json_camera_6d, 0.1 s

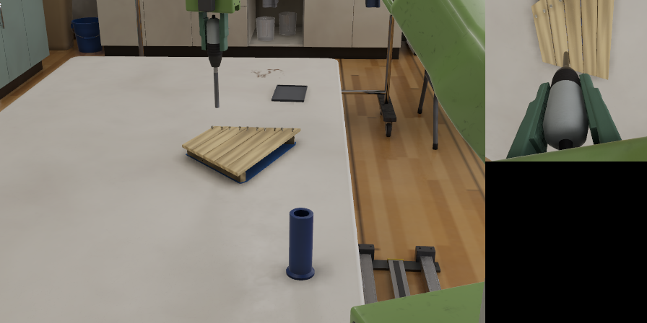R -62 -249 1505, 2 92 39, 93 12 -34, 33. Base. Camera 1381, -2 -92 -39
{"arm": {"position": [-0.062, -0.249, 1.505], "rotation": [0.361, -0.370, 0.856, 0.932, 0.121, -0.340], "gripper": 0.033}, "base": [0.000, 0.000, 0.000]}

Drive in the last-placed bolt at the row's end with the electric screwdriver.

{"arm": {"position": [-0.072, -0.251, 1.544], "rotation": [0.278, -0.387, 0.879, 0.961, 0.097, -0.261], "gripper": 0.023}, "base": [0.000, 0.000, 0.000]}
